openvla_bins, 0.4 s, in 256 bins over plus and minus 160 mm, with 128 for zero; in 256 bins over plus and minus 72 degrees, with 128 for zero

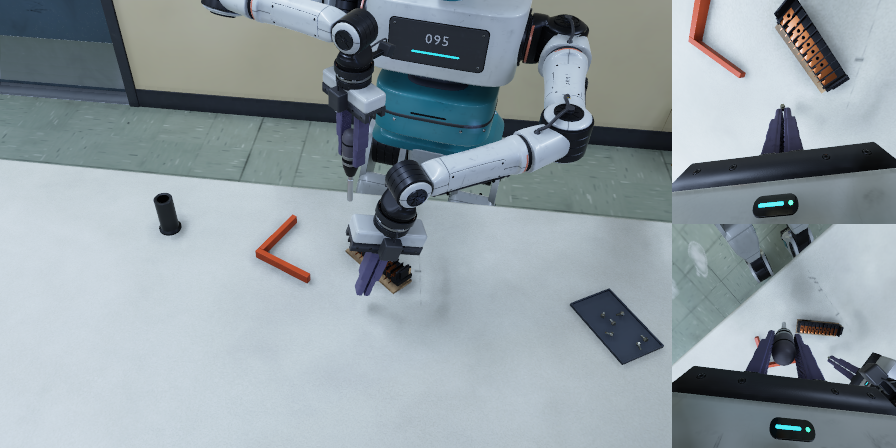R 31 -137 1207, 0 70 71, 59 57 -57, 35. L 52 118 1160, -25 71 66, 96 8 28, 3. Base. Camera 961, 0 -71 -70

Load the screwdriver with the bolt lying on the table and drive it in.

133 173 66 128 128 128 51 138 127 127 164 96 124 0 128 128 128
